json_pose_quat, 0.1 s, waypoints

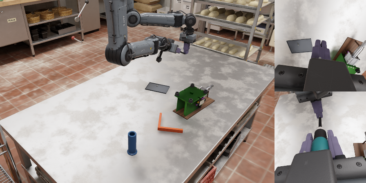R 386 170 1053, 60 65 -47, 73 -68 0, 34. L 482 274 996, 0 0 -100, 74 -67 0, 1. Base. Camera 51 -1184 1616, 6 84 -53, 100 -7 1
{"right": {"position": [0.386, 0.170, 1.053], "rotation": [0.206, -0.785, -0.344, -0.472], "gripper": 0.034}, "left": {"position": [0.482, 0.274, 0.996], "rotation": [0.002, 0.914, 0.405, 0.001], "gripper": 0.001}, "base": [0.000, 0.000, 0.000]}

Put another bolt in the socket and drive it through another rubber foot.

{"right": {"position": [0.386, 0.170, 1.054], "rotation": [0.206, -0.786, -0.345, -0.471], "gripper": 0.025}, "left": {"position": [0.482, 0.274, 0.994], "rotation": [-0.004, 0.913, 0.409, 0.001], "gripper": 0.016}, "base": [0.000, 0.000, 0.001]}
